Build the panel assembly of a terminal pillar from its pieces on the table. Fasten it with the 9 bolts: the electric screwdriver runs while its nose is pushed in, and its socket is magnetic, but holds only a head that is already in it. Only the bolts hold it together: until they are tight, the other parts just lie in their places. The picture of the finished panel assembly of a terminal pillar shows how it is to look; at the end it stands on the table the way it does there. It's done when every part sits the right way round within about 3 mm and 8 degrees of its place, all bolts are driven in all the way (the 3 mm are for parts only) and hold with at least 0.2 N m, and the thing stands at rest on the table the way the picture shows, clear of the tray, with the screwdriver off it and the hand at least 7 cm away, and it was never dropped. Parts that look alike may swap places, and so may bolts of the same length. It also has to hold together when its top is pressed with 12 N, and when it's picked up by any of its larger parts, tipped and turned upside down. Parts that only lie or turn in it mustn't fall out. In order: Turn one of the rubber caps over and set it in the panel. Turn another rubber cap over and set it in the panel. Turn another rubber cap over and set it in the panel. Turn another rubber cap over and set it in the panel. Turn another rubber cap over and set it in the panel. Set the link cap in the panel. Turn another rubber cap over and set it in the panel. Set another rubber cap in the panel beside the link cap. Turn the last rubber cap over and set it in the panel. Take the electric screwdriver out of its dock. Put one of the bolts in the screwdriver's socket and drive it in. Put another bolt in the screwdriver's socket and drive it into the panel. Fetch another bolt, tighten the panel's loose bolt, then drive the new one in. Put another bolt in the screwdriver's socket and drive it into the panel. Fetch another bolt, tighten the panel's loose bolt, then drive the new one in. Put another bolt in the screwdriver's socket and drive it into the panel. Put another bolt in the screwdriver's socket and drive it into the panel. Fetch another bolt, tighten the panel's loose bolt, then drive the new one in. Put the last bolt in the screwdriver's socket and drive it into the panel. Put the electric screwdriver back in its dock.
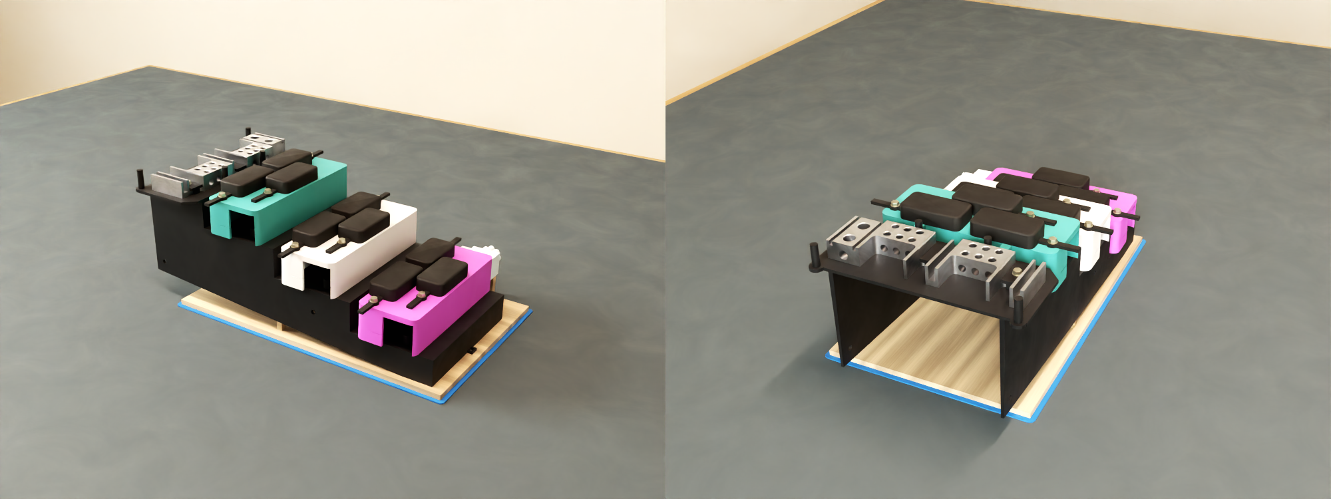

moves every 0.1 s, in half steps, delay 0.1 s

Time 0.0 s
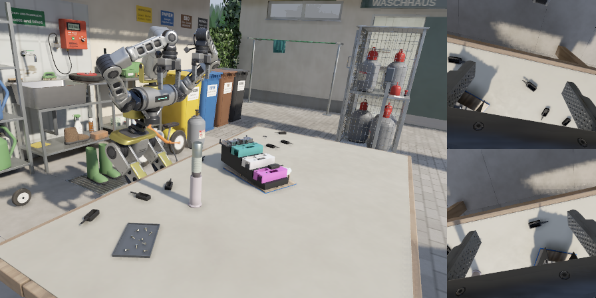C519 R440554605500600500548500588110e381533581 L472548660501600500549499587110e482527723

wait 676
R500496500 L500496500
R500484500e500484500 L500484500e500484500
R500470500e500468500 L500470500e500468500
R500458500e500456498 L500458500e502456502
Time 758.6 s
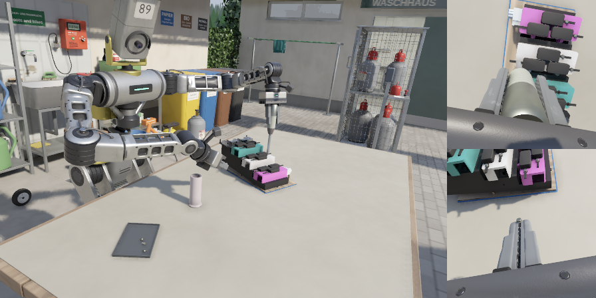C519 R509606507558556559571501429001e414571439 L556578565509598484415499448034e509546627

hold
hold
hold
hold
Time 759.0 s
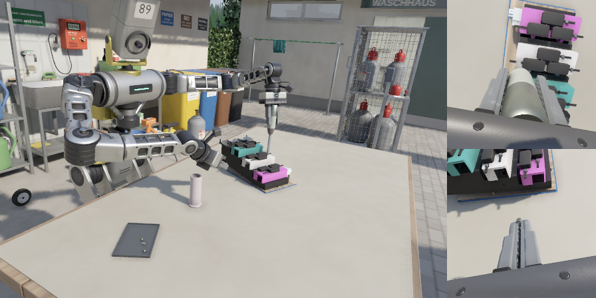C519 R509606507558556559571501429001e414571439 L556578565509598484415499448034e509546627

hold
hold
hold
hold
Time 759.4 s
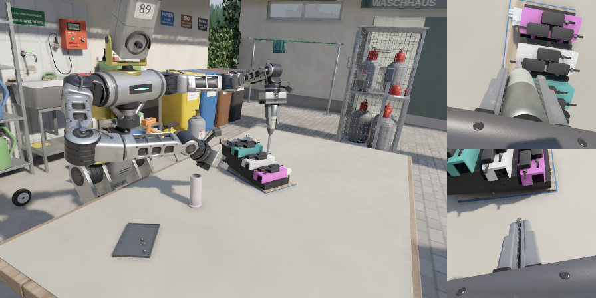C519 R509606507558556559571501429001e414571439 L556578565509598484415499448034e509546627

hold
hold
hold
hold
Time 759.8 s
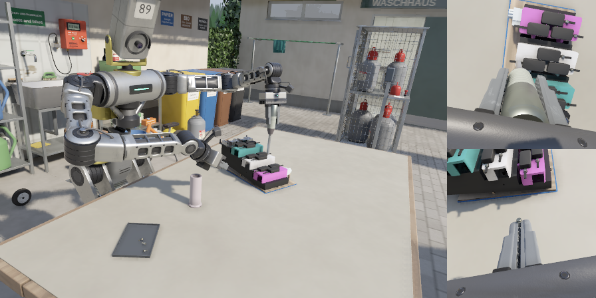C519 R509606507558556559571501429001e414571439 L556578565509598484415499448034e509546627

hold
hold
hold
hold
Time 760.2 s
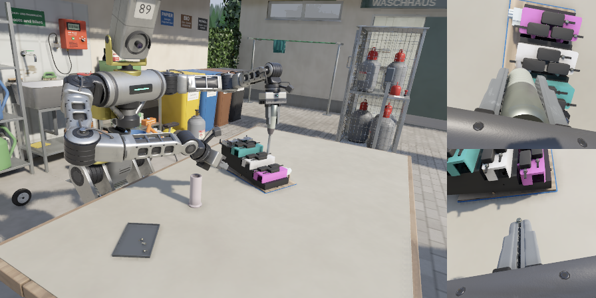C519 R509606507558556559571501429001e414571439 L556578565509598484415499448034e509546627

hold
hold
hold
hold
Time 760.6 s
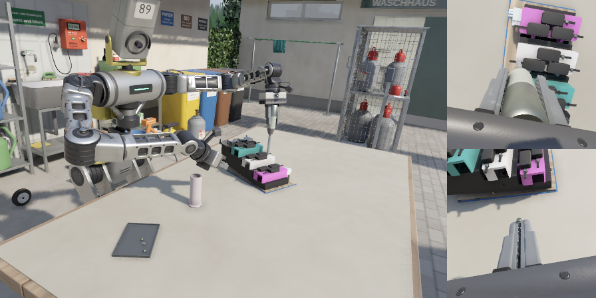C519 R509606507558556559571501429001e414571439 L556578565509598484415499448034e509546627

hold
hold
hold
hold
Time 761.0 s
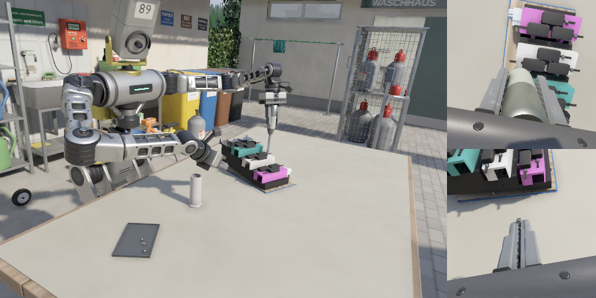C519 R509606507558556559571501429001e414571439 L556578565509598484415499448034e509546627

hold
hold
hold
hold
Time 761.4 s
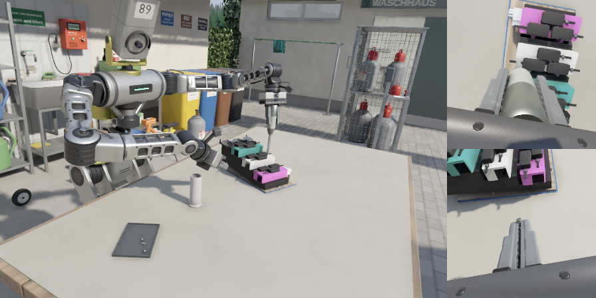C519 R509606507558556559571501429001e414571439 L556578565509598484415499448034e509546627

hold
hold
hold
hold
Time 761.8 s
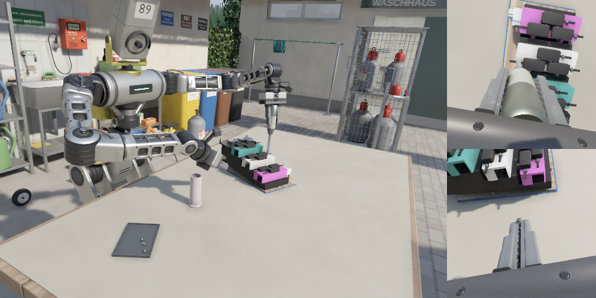C519 R509606507558556559571501429001e414571439 L556578565509598484415499448034e509546627

hold
hold
hold
hold
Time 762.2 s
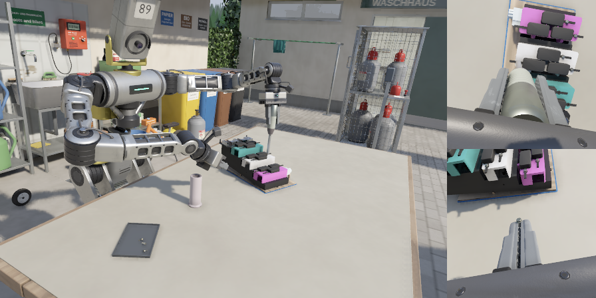C519 R509606507558556559571501429001e414571439 L556578565509598484415499448034e509546627

hold
hold
hold
hold
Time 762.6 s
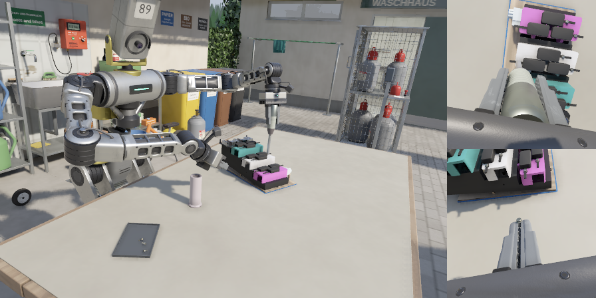C519 R509606507558556559571501429001e414571439 L556578565509598484415499448034e509546627

hold
hold
hold
hold
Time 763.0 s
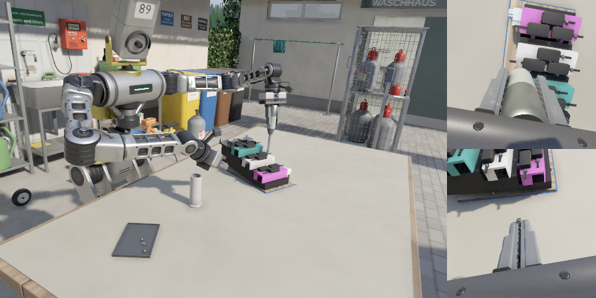C519 R509606507558556559571501429001e414571439 L556578565509598484415499448034e509546627

hold
hold
hold
hold
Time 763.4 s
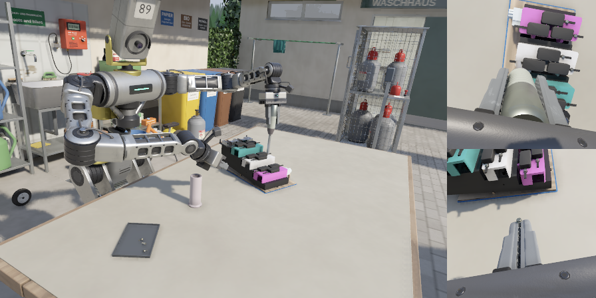C519 R509606507558556559571501429001e414571439 L556578565509598484415499448034e509546627

hold
hold
hold
hold
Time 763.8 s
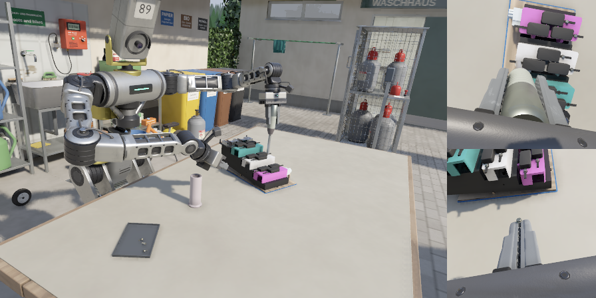C519 R509606507558556559571501429001e414571439 L556578565509598484415499448034e509546627

hold
hold
hold
hold
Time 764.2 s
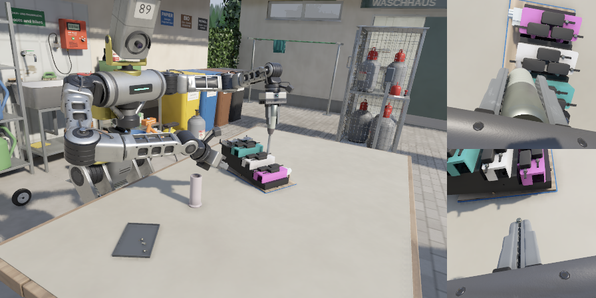C519 R509606507558556559571501429001e414571439 L556578565509598484415499448034e509546627

hold
hold
hold
L500506502
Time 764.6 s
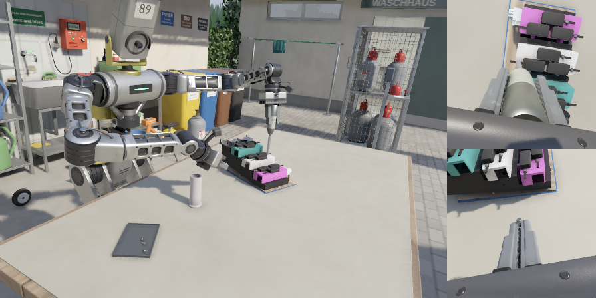C519 R509606507558556559571501429001e414571439 L556578565509598484415499448034e509546627

L500496502
L500486502
L500480500
L498474498
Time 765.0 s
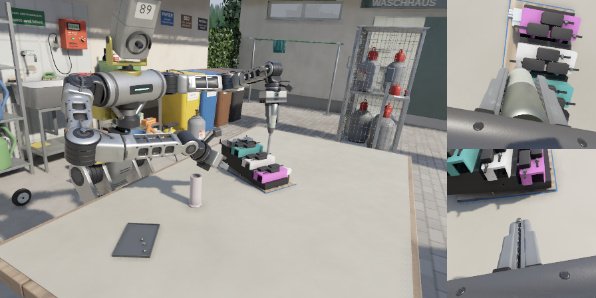C519 R509607507558556559571501429001e414571439 L557577565508598484415499448034e509546627

L495478495
L492482487498500502500
L482480477495500505500
L470480461492500510500
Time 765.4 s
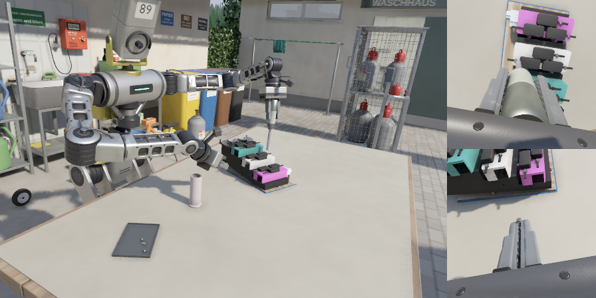C519 R509606507558556559571501429001e414571439 L555572563508598483415498448034e509544626

L459482444488500512500
L453484433484500515500
L448486424483500517500
L442488419483500517500
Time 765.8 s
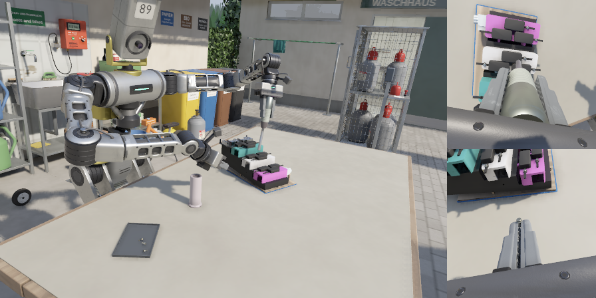C519 R509606507558556559571501429001e414571439 L546569550498596474416484448034e511544621

L442486419483500517500
L443486423483500517500
L444490425483502517500
L449496432486502515500
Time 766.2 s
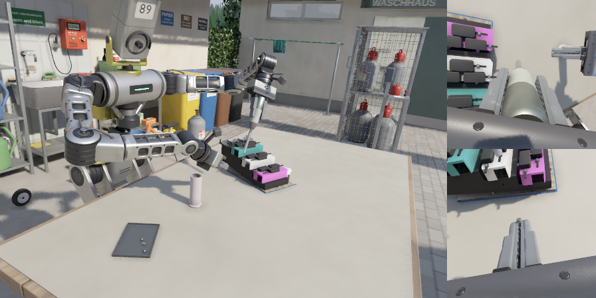C519 R509606507558556559571501429001e414571439 L533566533485591461419466452034e513546614

L458498447490500512500
L471500465491500508500
L482504477
L492504487498500502500
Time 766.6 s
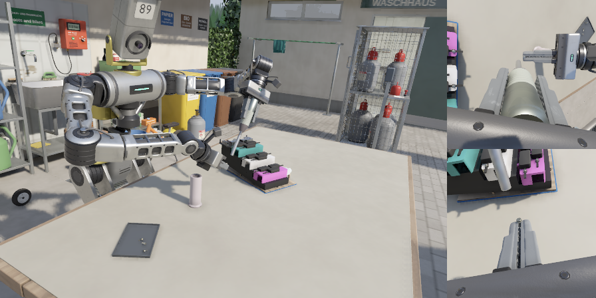C519 R509606507558556559571501429001e414571439 L525566522478587455422457455034e514548608

L497502496
L500500500
hold
hold
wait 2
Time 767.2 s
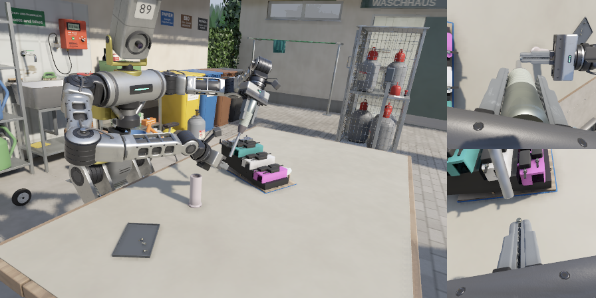C519 R509606507558556559571501429001e414571439 L525567521478586455422456455034e514549607

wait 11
L498500498
L497504494
L494510489
L493514485
L491514485
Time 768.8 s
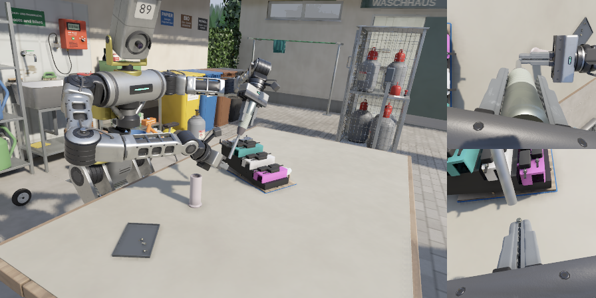C519 R509606507558556559571501429001e414571439 L524569519478586455422456455034e514550607

L492512489
L495508493
L497506496
L496506499
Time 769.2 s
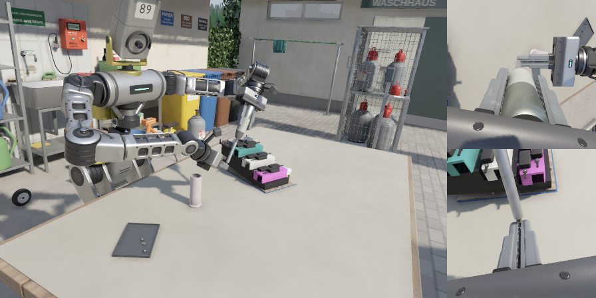C519 R509606507558556559571501429001e414571439 L522572517478586455422456455034e514551605

L496508499e499498506
L495512497
L495514495
L495514495
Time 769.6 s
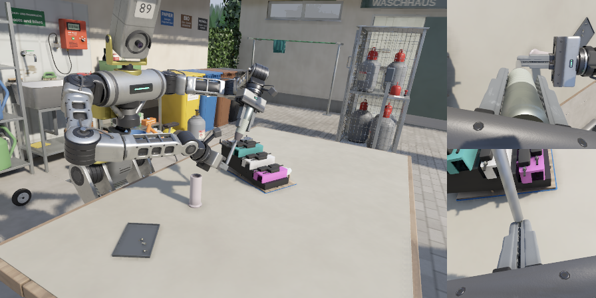C519 R509607506558557559571501429001e414571439 L522573516478586454422456455034e514551606

L497510496
R503488504
L496506499
hold
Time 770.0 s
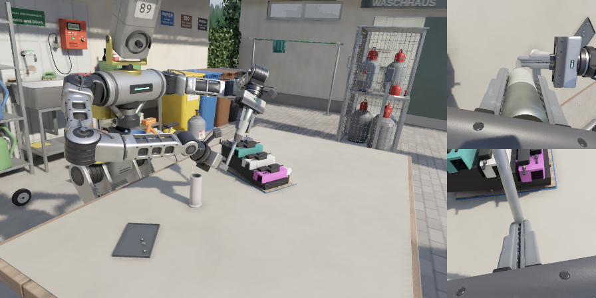C519 R509608506557557558571501429001e414571439 L521574516478586454422456455034e514551606

L495504497
hold
L495504495
L498500498
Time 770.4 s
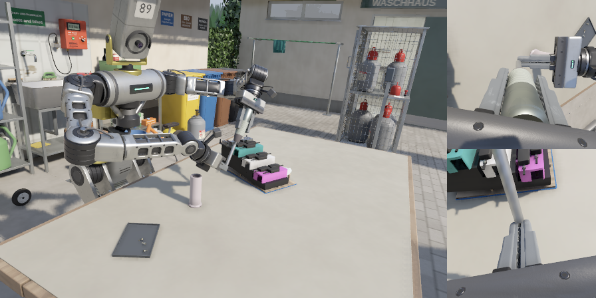C519 R509608506558557558571501429001e414571439 L521574516478586455422457455034e514551606

L500492502
L503492504
L500496502
hold
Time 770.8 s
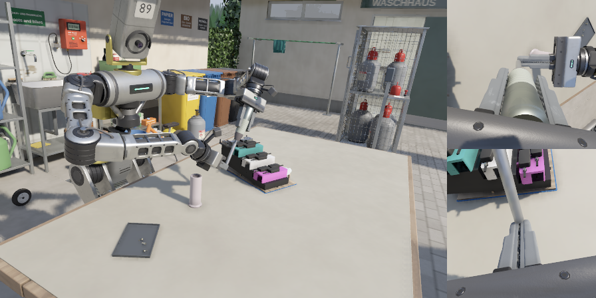C519 R509607507558557559571501429001e414571439 L522573516478586455422456455034e514551606

hold
hold
hold
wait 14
R500500502500500500514
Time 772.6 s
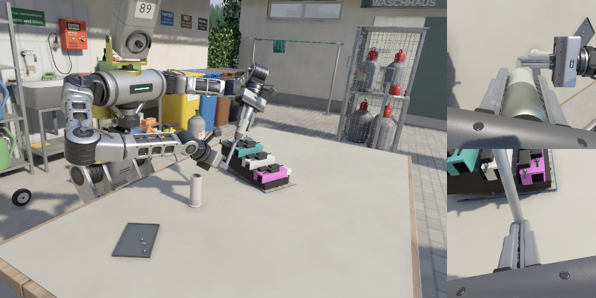C519 R509607507558556559571501430001e414571439 L522573516478586455422456455034e514551606

R500500502500500500512
hold
hold
R497500496 L503492504
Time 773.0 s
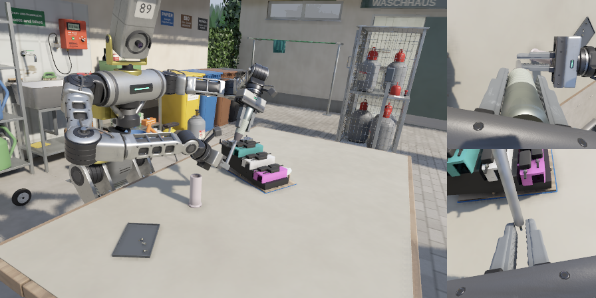C519 R509606507558556559571501430012e414571440 L521573516478586455422456455034e514551606

R492494491 L507482507
R488490488 L508478511
R485492484499500504500 L507482515500500498500
R480490477496502509500 L507486525503500495500
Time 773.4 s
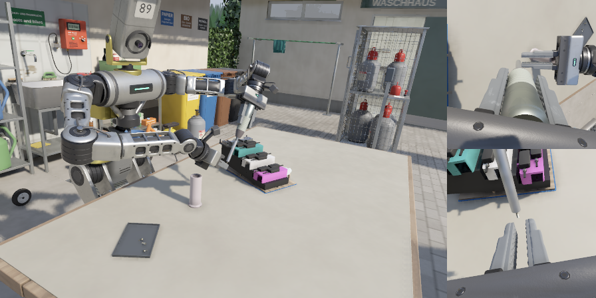C519 R507605505558557559571501429012e413570439 L523570518478586455422456455034e514550606

R471484463492504514500 L508484541508500490500
R460482448489504518500 L509482559512500488500
R450482436488506523500 L510482579517498483500
R444484429487506527500 L513482593521498480500
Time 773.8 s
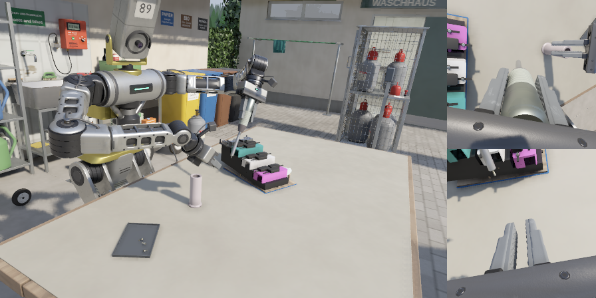C519 R500602495552567553568504427012e408565435 L525567529485591461419466452034e513547612

R443486423485506527500e464456482 L514480597520500478500
R445490423485508527500 L515482593521502480500
R448496424483508528500 L510486588519500482500
R446504425483508528500 L506494576517500483500
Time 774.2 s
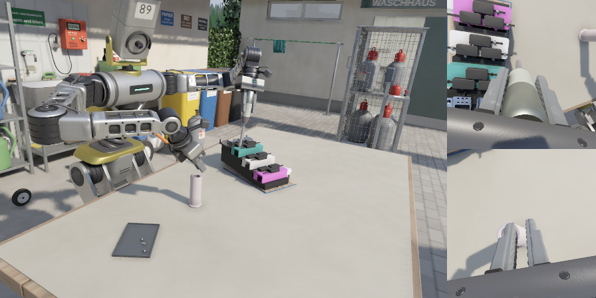C519 R488599479540582542563509423012e399556431 L528564549500597476415487448034e510543623

R441510423483510528500 L507506558512500488500
R439518422483510528500 L506512535509500492500
R441528421482510526500 L503516516
R443534421482510524500 L499512504
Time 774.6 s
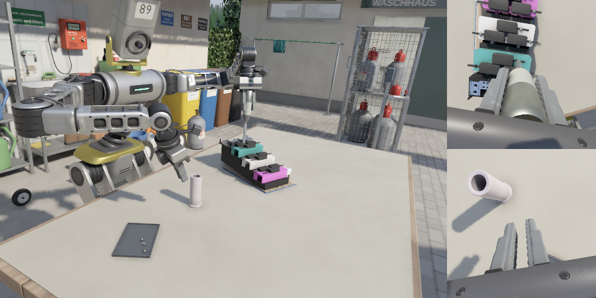C519 R475602462525593528555510417012e392552429 L529565560509598484415499448034e507543631

R444540425482510524500
R444546429482510524500 L500500500
R443550433482508522500e480498500
R443552435481508520500 L500498500
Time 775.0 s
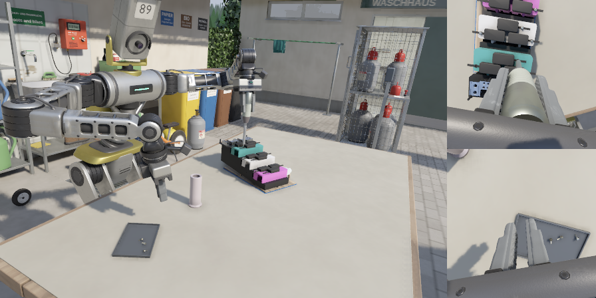C519 R463611445510599514547508412012e386552429 L529567561509598484415499448034e506544632

R446554439483508517500
R456552447486508515500
R468544459488506512500
R479536473492504510500
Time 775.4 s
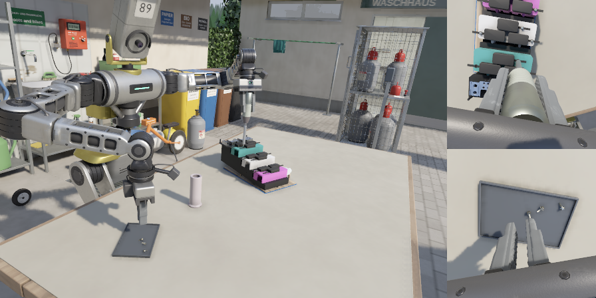C519 R452622433498600502541503409012e383553429 L529567561509598484415499448034e506543633

R489524486
R495514495498500500500
hold
hold
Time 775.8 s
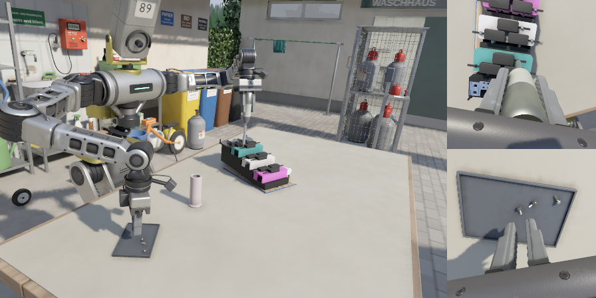C519 R450627430495600499540501408012e383555429 L529567561509598484415499448034e506543633

hold
hold
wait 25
R500506500 L500500500
R500512500 L500506500
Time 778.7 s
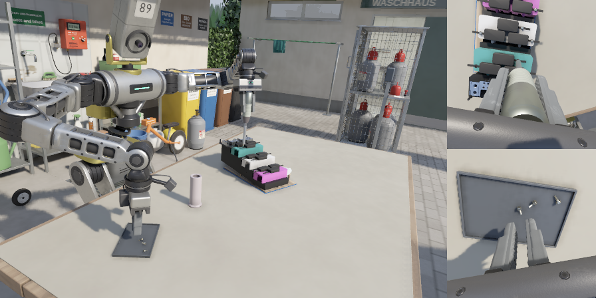C519 R450627430495600499540501408012e383555429 L529567561509598484415499448034e506543632

R500518500 L498506500
R502524500500500502500 L498504500
R500522500 L500502500
R500516502
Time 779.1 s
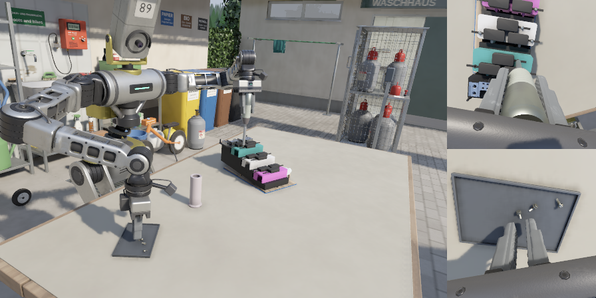C519 R450631430494600499540501408012e384556429 L529568561509598484415499448034e506544633

R500510500 L500500502
R500510500
R500508500 L500500500
R500506500
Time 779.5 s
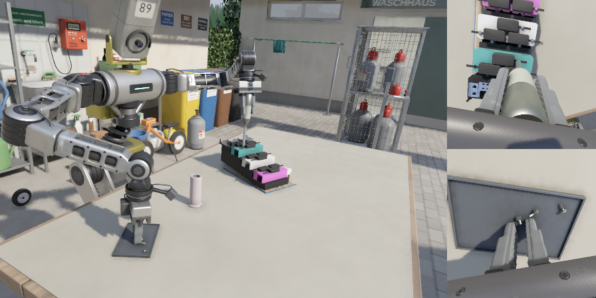C519 R450634430494600499540501408012e385557429 L529569561509598484415499448034e506544633

hold
L500500498
L500502498
hold
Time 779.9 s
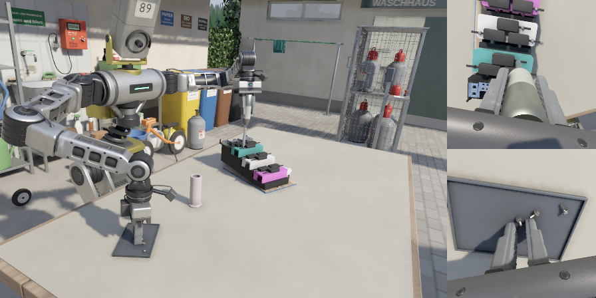C519 R450634430494600499540501408012e385557429 L529569561509598484415499448034e506544633

hold
hold
hold
hold
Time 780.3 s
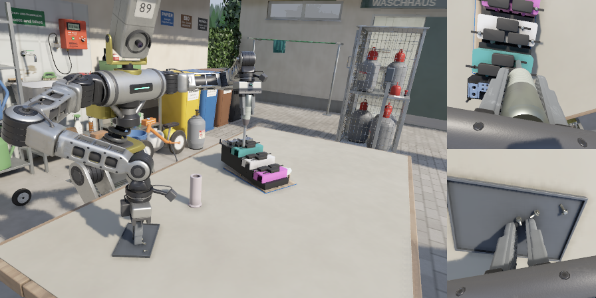C519 R450634430494600499540501408012e385557429 L529569561509598484415499448034e506544633

hold
hold
hold
hold
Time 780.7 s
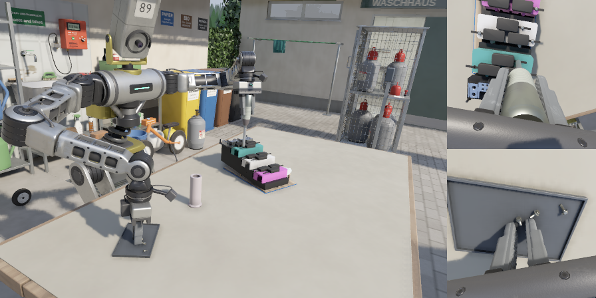C519 R450634430494600499540501408012e385557429 L529569561509598484415499448034e506544633

hold
hold
hold
hold
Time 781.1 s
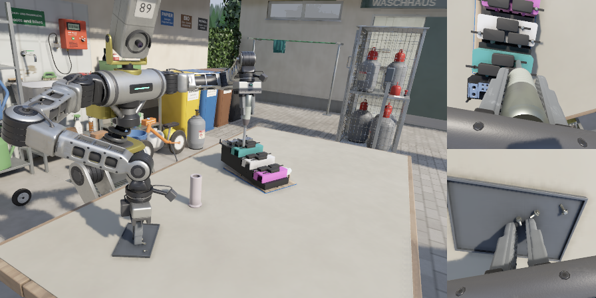C519 R450634430494600499540501408012e385557429 L529569561509598484415499448034e506544633

hold
R500502498 L500500500
R500502498500498500500 L500506500
L500510500
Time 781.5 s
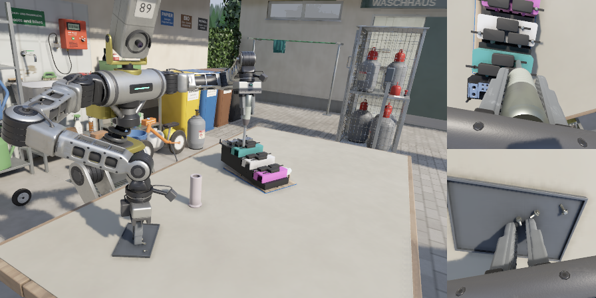C519 R450634430494600499540501408012e385557429 L529569561509598484415499448034e506544633

L500512500
R500502498500500500495 L500514500
L500512500
hold
